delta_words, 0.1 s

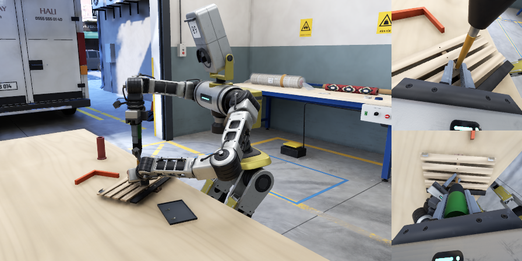R -234 340 1240, 0 100 -1, 14 1 99, 37. L -235 511 1236, -31 55 77, 93 0 37, 18. Base. Camera 1306, 0 24 97, 100 1 0

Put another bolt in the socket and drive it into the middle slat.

R left 1 down 6 near 1 close 37 L right 1 down 4 tipaway 0 B500500500
